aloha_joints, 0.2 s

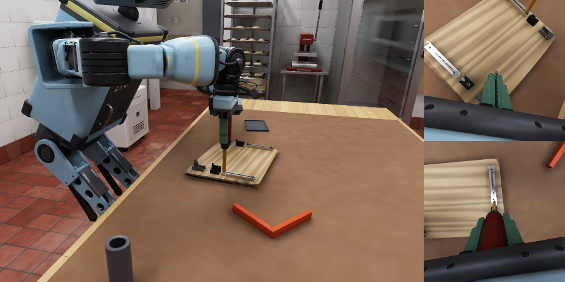R joints 124 49 -95 102 92 -88 54, 521 -254 132, 0 -1 -100, -2 -100 0, 30. L joints 84 23 -64 108 59 -72 6, 492 -33 72, 20 -55 -81, -92 -40 4, 2. Torso joints 365. Base. Camera 662 -1072 426, -20 92 -35, 98 22 2
[1.464, 0.399, -1.113, 1.876, 1.032, -1.253, 0.110, 0.01, 2.172, 0.847, -1.661, 1.780, 1.611, -1.531, 0.943, 0.28, 0.365, 0.000, 0.000, 0.000]

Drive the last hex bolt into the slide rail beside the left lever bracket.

[1.428, 0.336, -1.139, 1.845, 0.958, -1.163, 0.069, 0.00, 2.163, 0.848, -1.664, 1.780, 1.605, -1.519, 0.943, 0.00, 0.365, 0.000, 0.000, 0.000]
